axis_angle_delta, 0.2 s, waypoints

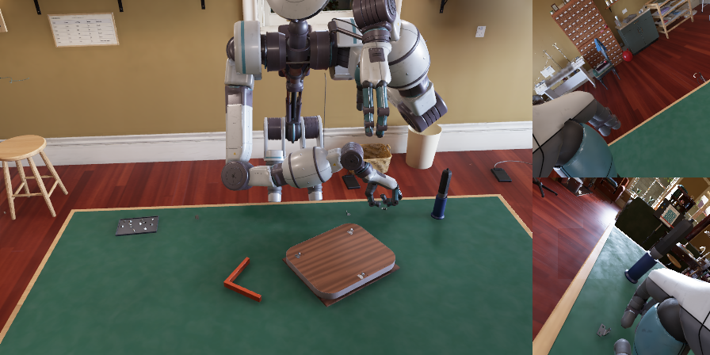R 434 304 787, 13 7 -99, 15 99 9, 8, tips 24 38 133, 26 78 135, 9 55 93. L 810 109 1339, 0 0 -100, -100 0 0, 119, tips 21 14 152, 30 -130 154, 6 -130 154. Base. Camera 1793 -144 1795, -85 0 -53, 2 100 -3

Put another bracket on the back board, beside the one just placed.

right position: -0.4 0.3 -0.3; gripper: 0.8; thumb: 0.0 0.0 0.0; index: -0.1 0.0 0.0; middle: 0.0 0.0 0.0
base: 0.0 0.0 0.0
